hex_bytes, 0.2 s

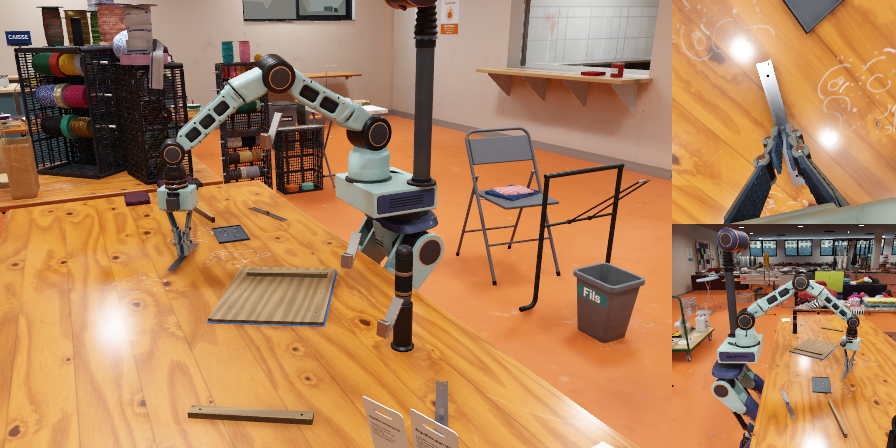R -448 587 1586, 0 100 0, 100 0 -9, 7. Base. Camera 620, -1 31 95, 100 2 0

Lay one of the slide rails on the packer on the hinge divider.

7F58197188018007E3FFF800800800
